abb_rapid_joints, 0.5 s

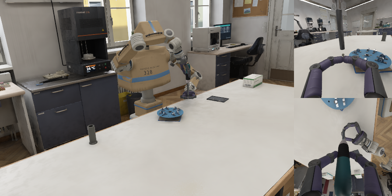R joints 129 3 -102 74 -64 35 14, 451 9 268, 13 36 -92, -94 34 0, 24, tips 0 -19 145, 0 21 146. L joints 34 34 -72 107 15 -6 127, 452 8 99, 62 -79 1, -79 -62 -3, 0, tips 0 7 130, 0 -6 130. Torso joints 395. Base. Camera 1536 -1216 643, -75 59 -31, 63 77 -7
T_ROB_R: MoveAbsJ [129.5,2.8,-102.2,74.4,-63.6,34.9,13.7], vmax, fine, tool0;
T_ROB_R: g_MoveTo 23.9;
T_ROB_R: Set_thumb [0.0,-19.4,145.4];
T_ROB_R: Set_index [0.0,21.1,145.6];
T_ROB_L: MoveAbsJ [34.2,34.3,-72.4,106.9,14.9,-5.7,127.3], vmax, fine, tool0;
T_ROB_L: g_MoveTo 0.0;
T_ROB_L: Set_thumb [0.0,7.1,129.7];
T_ROB_L: Set_index [0.0,-6.0,130.0];
Set_torso [394.6];
Set_base [0.0,0.0,0.0];

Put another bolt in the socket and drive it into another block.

T_ROB_R: MoveAbsJ [129.6,2.8,-102.1,74.4,-63.6,35.0,13.7], vmax, fine, tool0;
T_ROB_R: g_MoveTo 9.1;
T_ROB_R: Set_thumb [0.0,8.0,132.3];
T_ROB_R: Set_index [0.0,-19.8,121.6];
T_ROB_L: MoveAbsJ [36.5,35.3,-73.8,108.7,15.4,-7.6,113.4], vmax, fine, tool0;
T_ROB_L: Set_thumb [0.0,5.0,128.2];
T_ROB_L: Set_index [0.0,-2.5,127.9];
Set_base [0.0,0.2,0.0];
